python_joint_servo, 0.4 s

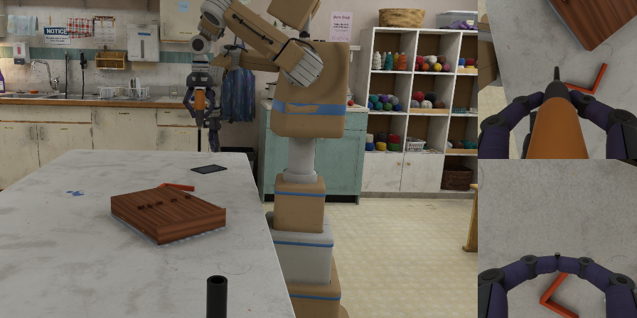R joints 98 2 -111 93 -70 10 67, 346 -89 147, -6 -3 -100, -41 91 0, 0, tips 0 -7 130, 0 6 130. L joints 126 5 -110 96 -69 33 12, 371 88 321, 1 -1 -100, 98 18 0, 23, tips 0 19 146, 0 -20 145. Torso joints 542. Base. Camera 61 1543 506, 11 -97 -23, -99 -12 3
right.servo_j([1.715, 0.033, -1.946, 1.622, -1.223, 0.170, 1.164])
right.gripper.move(0.000)
right.move_thumb(0.000, -0.007, 0.130)
right.move_index(0.000, 0.006, 0.130)
left.servo_j([2.206, 0.086, -1.918, 1.676, -1.204, 0.572, 0.205])
left.gripper.move(0.023)
left.move_thumb(0.000, 0.019, 0.146)
left.move_index(0.000, -0.020, 0.145)
torso.move(0.542)
base.move(0.000, 0.000, 0.000)

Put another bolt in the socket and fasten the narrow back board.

right.servo_j([1.686, 0.004, -1.925, 1.577, -1.219, 0.163, 1.470])
right.move_thumb(0.000, -0.003, 0.128)
right.move_index(0.000, -0.002, 0.125)
left.servo_j([2.191, 0.090, -1.920, 1.687, -1.198, 0.554, 0.212])
left.gripper.move(0.009)
left.move_thumb(0.000, -0.009, 0.132)
left.move_index(0.000, 0.020, 0.121)
torso.move(0.546)
base.move(0.000, 0.000, -0.001)
